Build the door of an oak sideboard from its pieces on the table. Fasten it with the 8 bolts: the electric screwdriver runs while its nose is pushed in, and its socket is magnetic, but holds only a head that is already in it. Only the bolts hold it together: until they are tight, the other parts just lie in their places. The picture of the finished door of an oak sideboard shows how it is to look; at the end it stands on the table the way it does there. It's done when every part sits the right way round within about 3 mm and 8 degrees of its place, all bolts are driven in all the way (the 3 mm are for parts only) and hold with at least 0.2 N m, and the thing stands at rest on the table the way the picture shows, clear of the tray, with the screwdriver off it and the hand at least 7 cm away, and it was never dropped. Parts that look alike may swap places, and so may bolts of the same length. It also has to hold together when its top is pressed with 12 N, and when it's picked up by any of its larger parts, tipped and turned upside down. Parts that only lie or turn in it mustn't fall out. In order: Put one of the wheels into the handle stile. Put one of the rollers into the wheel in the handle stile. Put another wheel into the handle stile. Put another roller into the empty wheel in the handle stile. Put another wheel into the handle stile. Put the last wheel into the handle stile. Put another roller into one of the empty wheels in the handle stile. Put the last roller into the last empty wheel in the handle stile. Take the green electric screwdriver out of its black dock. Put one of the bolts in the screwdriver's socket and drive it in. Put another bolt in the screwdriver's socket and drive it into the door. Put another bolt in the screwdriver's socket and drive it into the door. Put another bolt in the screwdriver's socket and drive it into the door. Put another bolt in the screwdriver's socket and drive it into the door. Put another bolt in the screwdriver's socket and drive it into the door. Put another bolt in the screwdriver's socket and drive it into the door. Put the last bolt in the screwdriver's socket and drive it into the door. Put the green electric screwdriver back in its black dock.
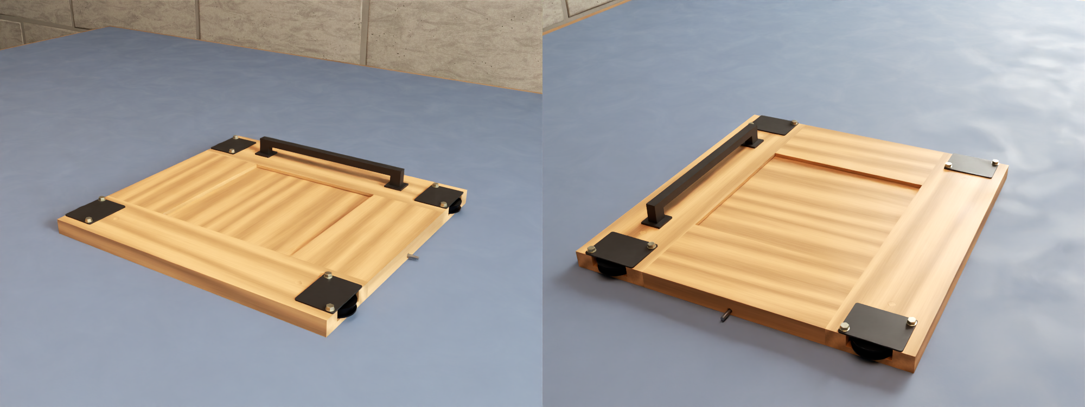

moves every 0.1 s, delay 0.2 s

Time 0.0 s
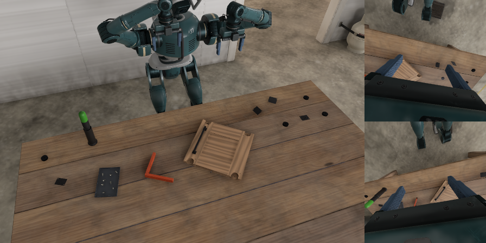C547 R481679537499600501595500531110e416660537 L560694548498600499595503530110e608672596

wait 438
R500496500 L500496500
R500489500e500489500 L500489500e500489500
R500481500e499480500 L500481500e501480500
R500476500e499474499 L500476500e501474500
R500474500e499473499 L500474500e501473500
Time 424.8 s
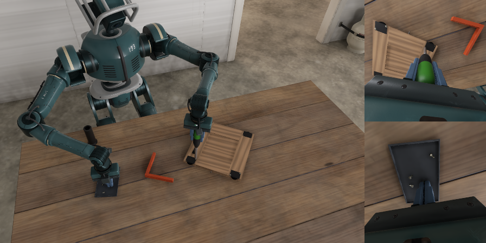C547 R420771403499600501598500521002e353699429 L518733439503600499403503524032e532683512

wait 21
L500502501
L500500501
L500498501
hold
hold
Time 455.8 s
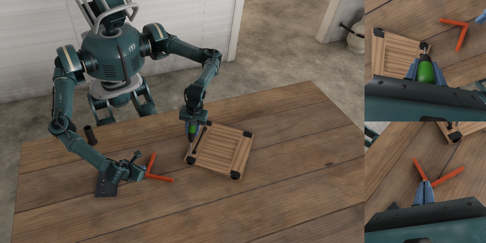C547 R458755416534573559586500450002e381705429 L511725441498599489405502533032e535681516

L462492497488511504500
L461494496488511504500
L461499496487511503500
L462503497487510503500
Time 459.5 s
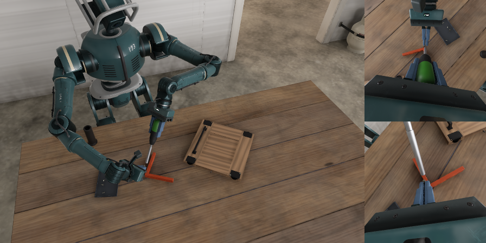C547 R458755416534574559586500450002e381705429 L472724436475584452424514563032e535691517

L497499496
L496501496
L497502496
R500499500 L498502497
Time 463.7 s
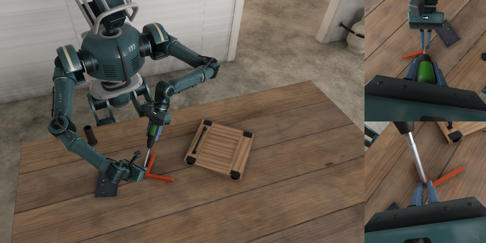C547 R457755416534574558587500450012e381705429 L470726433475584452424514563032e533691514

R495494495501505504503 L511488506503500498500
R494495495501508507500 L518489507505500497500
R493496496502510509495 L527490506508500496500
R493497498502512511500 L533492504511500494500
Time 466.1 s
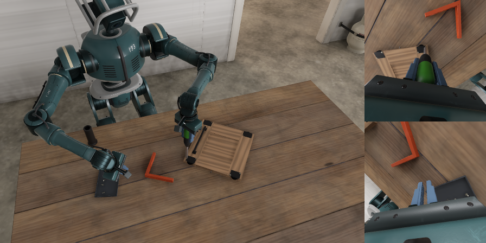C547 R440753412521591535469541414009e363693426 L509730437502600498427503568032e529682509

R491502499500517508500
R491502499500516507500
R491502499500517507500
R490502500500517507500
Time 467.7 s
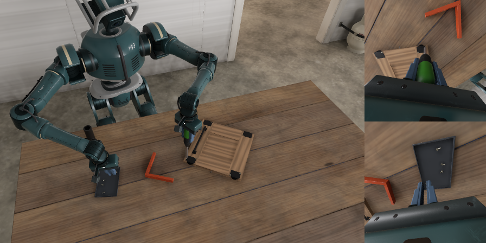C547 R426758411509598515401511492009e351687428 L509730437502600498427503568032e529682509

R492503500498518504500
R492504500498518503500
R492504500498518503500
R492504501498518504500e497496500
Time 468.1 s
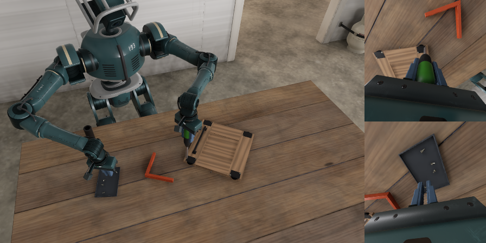C547 R422760411506599510402504518009e349686429 L509730437502600498427503568032e529682509

R493505500497518504500 Le500499500
R494505499497518503500
R495505500497517502500
R495507501498515502500
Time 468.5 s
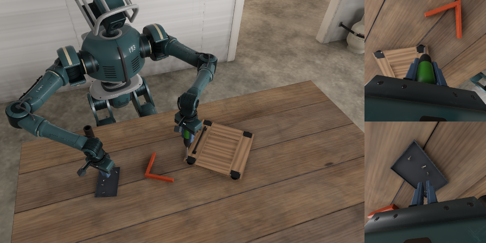C547 R419762410502600504412500548009e347685429 L509730437502600498427503568032e529681509

R497504500498511502500
R498502500498507501500
R499501500499504500500
R499501500500502500500
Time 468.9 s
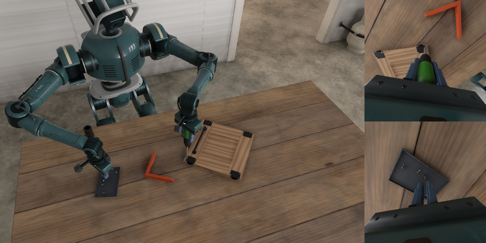C547 R417764410500600501423499563009e347685429 L509730437502600498427503568032e529682509

hold
hold
hold
hold
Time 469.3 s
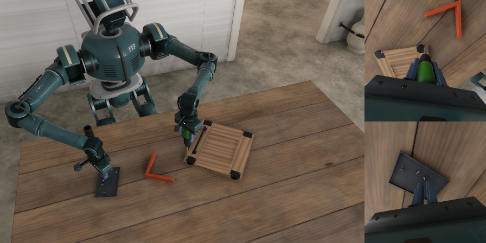C547 R416765410499600500425500567009e347685429 L509730437502600498427503568032e529682509

hold
hold
hold
hold
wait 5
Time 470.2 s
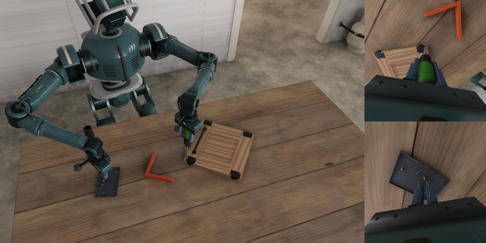C547 R416765410500600500425500566009e347685429 L509730437502600498427503568032e529682509

hold
hold
hold
hold
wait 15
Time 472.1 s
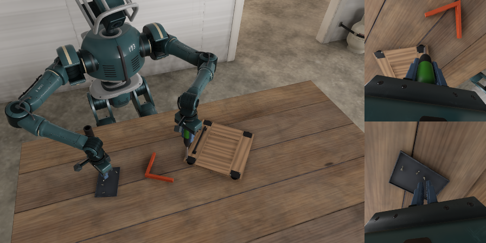C547 R416765410500600500425500566009e347685429 L509730437502600498427503568032e529682509

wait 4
R500502500500502500500 L499500500
R500506500500504500500 L499501499
R500510500500506500500 L498502498
R500512500500507500500 L498503498
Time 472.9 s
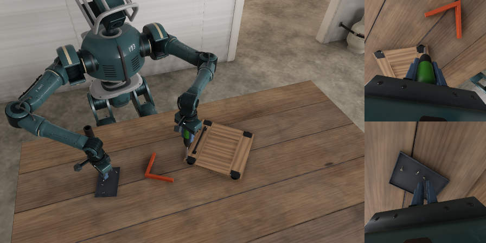C547 R416765410500600500427500568009e347685429 L508730437502600497427503568032e529682509

R501509501500505500500 L499503499
R501506501500503500500 L500503500
R500504500 L500502500
R500504500 L499502500
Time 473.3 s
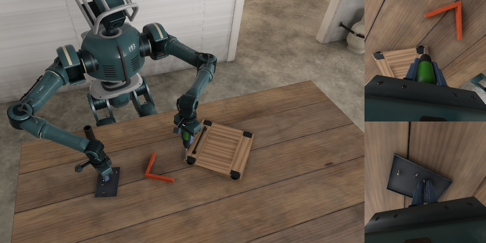C547 R417770410499600500432500574009e348687429 L508732437502600498427503568032e529682508

L499501500
R500502500 L500501500
L500501499
L500501500
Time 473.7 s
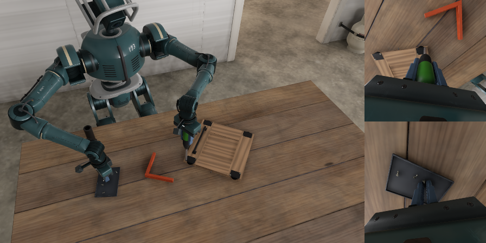C547 R417771410499600500433500574009e348688429 L508733437502600498427503568032e529683508

L500500500
hold
R500502500500500500491
hold
hold
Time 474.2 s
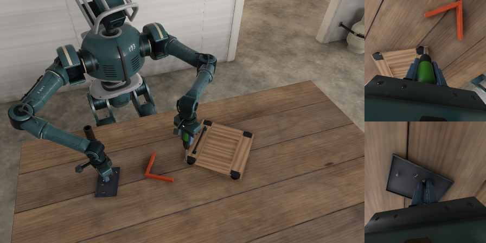C547 R417771410499600500433500574009e348688429 L508734437502600497427503568032e529683508

hold
hold
hold
hold
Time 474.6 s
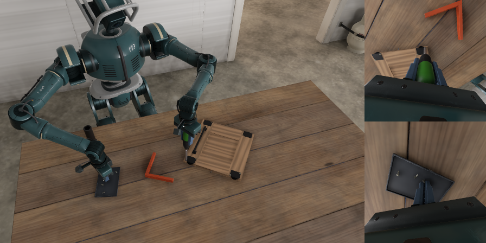C547 R417771410499600499433500574002e348688429 L508734437502600497427503568032e529683508

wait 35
L501500500
L504501500
hold
L503500500
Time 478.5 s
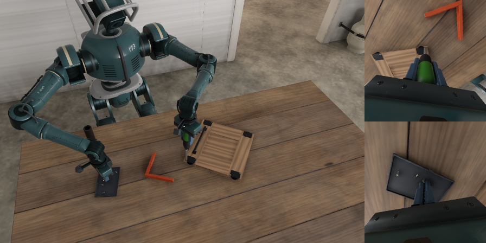C547 R417771410499600499433500574002e348688429 L508734437501600497427503568032e529683508

R499500501 L500502500
R499496501 L498504500
R500492500500498500500 L498506500
R502489500500496499500 L499507500
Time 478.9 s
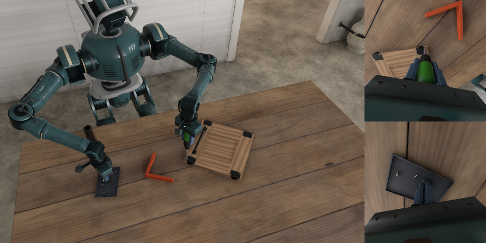C547 R416771410499600500433500574002e348688429 L508734437501600497427502568032e529684508

R503488501500493498500 L499507500
R504488501500490497500 L500506500
R506490501500486496500 L500506500
R507493501499484495500 L500507500
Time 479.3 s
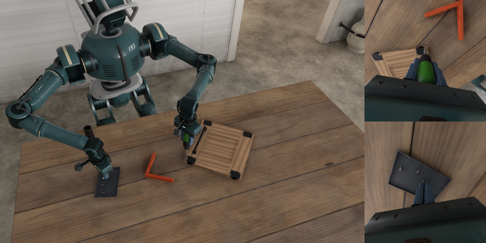C547 R418765411502600499426502567002e346686429 L508735437502600497427503568032e529684508

R507495501498483495500
R508496501498483495500
R508496501499483495500
R509496502498483494500
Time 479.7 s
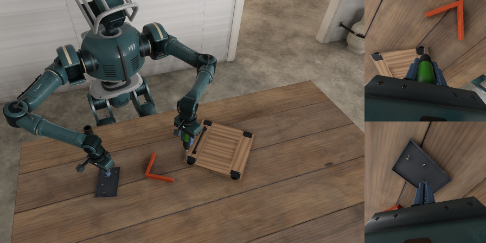C547 R420762411509600499413509548002e345686430 L508735437502600497427503568032e529684508

R509496502497483494500 L500507500
R509495502497483495500
R509496502497483495500
R509497503497484495500
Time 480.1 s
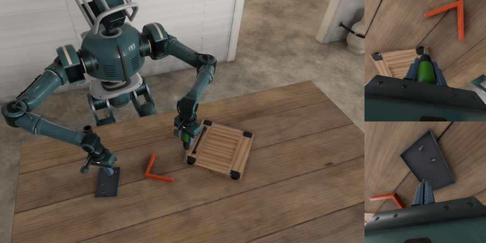C547 R425760413519598499404519520002e343686430 L508735437502600497427503568032e529684508

R509497503496484495500
R509496503495483495500 L500507500
R508497502495483495500
R508498502496484495500 L500507499
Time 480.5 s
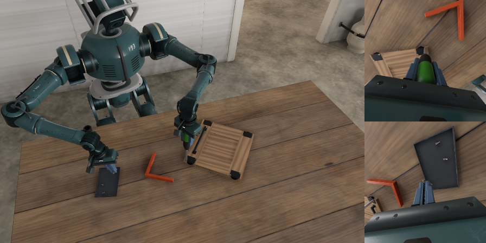C547 R429758415527596499404526494002e342687431 L508735437502600497427503568032e529684508

R509498502495484495500
R510497502494484494500
R510497502494484494500 L500508500
R510497501494484495500e501498499
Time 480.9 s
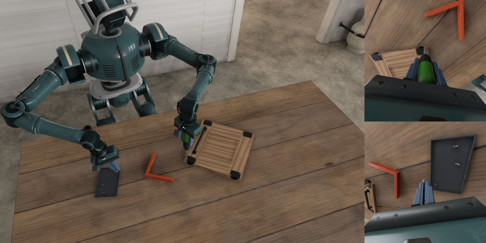C547 R432757416534594499410532471002e341687431 L508735437501600498427503568032e528684508

R510498501494484495500 Le501503501
R510497502493484495500 L500508500
R509497503493485495500 L500508500
R510499503493485495500
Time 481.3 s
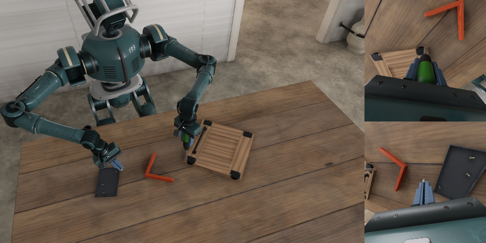C547 R436755418542591499425535444002e341687431 L508735437502600498427503568032e529684508

R510499502492485495500
R510498502491485495500
R509498502491485495500
R510499502492485495500
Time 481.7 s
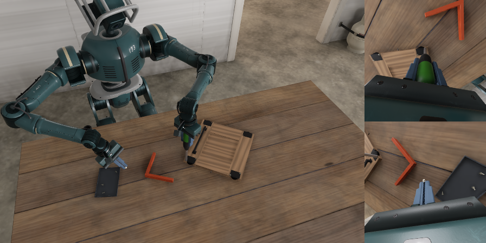C547 R439755419549587499440532427002e341688431 L508735437502600498426503568032e529684508

R510499502492486494500
R509498502491486494500
R509499502490486495500
R510501503490486495500
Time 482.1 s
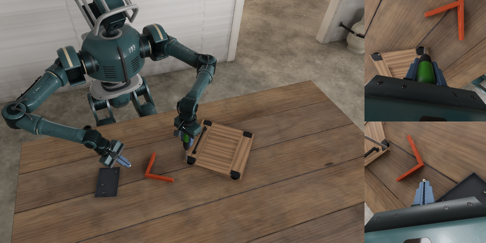C547 R443754420556583499461526411002e341690431 L508735437502600497426503568032e529684508

R510502503490486495500
R509503502489487495500
R508503501490488495500
R506504501492490496500
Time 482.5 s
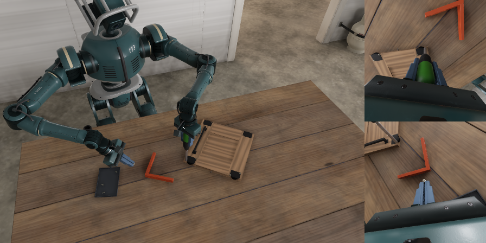C547 R447754422563578500483513402002e342691431 L508735437502600497427503568032e529684508

R505503500494492497500
R503502501496495498500
R502501500498498499500
hold
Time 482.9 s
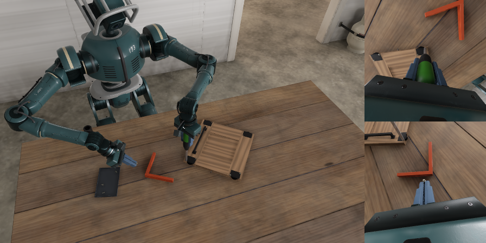C547 R449756422567574500498501400002e342693431 L508735437502600497427503568032e529684508

hold
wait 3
L500505500500499500500
L500501499500498500500
L500499499500498500500
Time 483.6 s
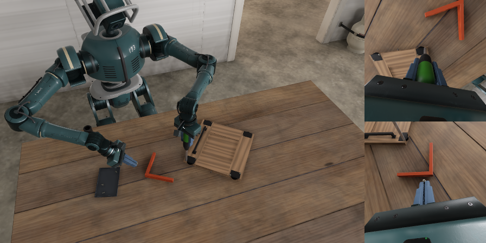C547 R449756422567574500499501400002e342693431 L508735437502600497426503568032e529684508

L500499500500497500500
L500499500
L500498500
L499496500
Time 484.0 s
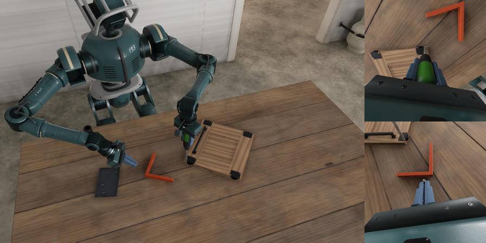C547 R449756422567574500499501400002e342694431 L508734437501600498424503565032e529684508

L499494501
L500490501500501499500
L501490502
L501492503500502500500
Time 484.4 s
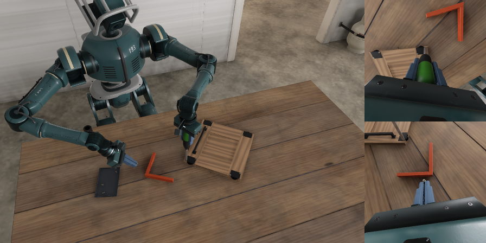C547 R449756422567574500499501400002e342693431 L508733437502600498424503565032e529683508

L502495503500503500500
L502497502
L501499501500501500500
hold
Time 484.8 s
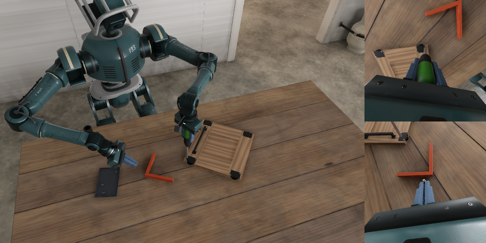C547 R449756422567574500499501400002e342693431 L509730438502600498426503567032e529682509

hold
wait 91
L499498500
L497494499500500502500
L493489497500499505500
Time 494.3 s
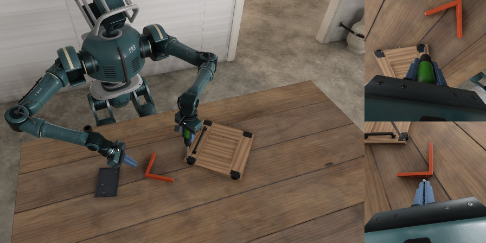C547 R449756422567574500499501400002e342693431 L509730438502600498426503568032e529682509

L485484493500498508500
L477481490500498511500
L470481487500497515500
L465484485501497517500
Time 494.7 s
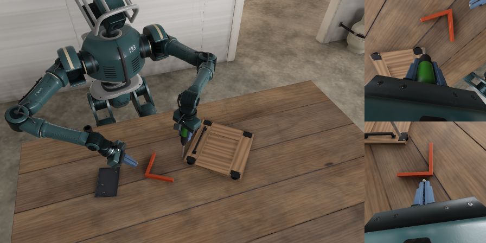C547 R449756422567574500499501400002e342693431 L502724435490600498425494566032e527681506

L459490482501497518500
L455495481501497518500
L460501484501497516500
L468505488501497514500
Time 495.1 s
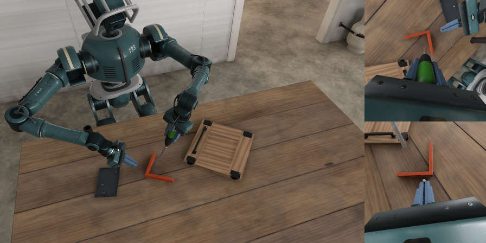C547 R449756422567574500499501400002e342693431 L487720429467595498426476563032e522682501

L478507492501498510500
L486506496500499506500
L493503498500500503500
hold
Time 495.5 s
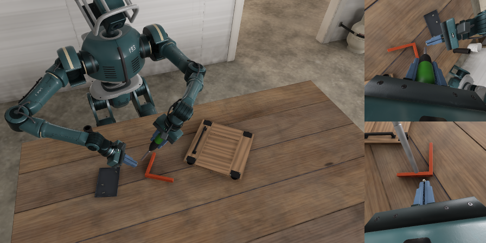C547 R449756422567574500499501400002e342693431 L474723424451587499430461560032e515687496

L500499500500500501500
hold
hold
hold
